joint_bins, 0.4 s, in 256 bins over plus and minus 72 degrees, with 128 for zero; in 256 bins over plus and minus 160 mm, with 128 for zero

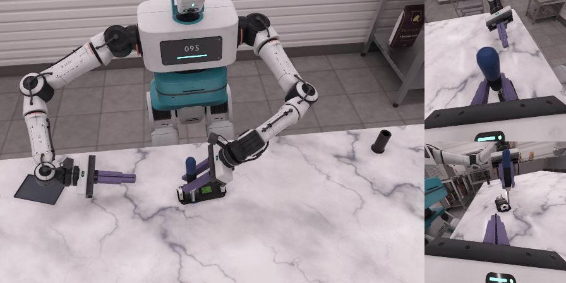R joints 50 68 -71 78 -23 75 -88, 437 -245 835, 1 96 -29, 94 -10 -31, 2. L joints 73 20 -69 76 104 -68 -47, 515 -70 881, -8 -71 -70, -100 9 3, 30. Torso joints 275. Base. Camera 1164 -101 1821, -65 11 -76, 16 99 0

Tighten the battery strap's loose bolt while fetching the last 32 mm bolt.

118 111 136 122 136 127 94 0 128 128 128 128 128 128 128 0 128 128 128 128
